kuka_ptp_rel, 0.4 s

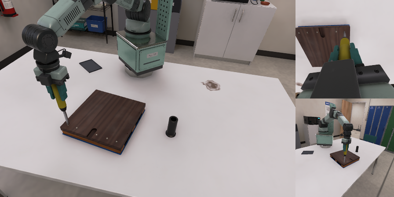R joints -36 59 -11 56 10 66 -20, 550 301 216, 0 0 -100, 71 -70 0, 30. Camera 597 930 684, -45 -62 -65, -83 55 5

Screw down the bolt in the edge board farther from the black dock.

PTP_REL {A1 1.53, A2 -0.03, A3 3.73, A4 -0.20, A5 -3.35, A6 -0.40, A7 -25.52}
GRIP(0.4)
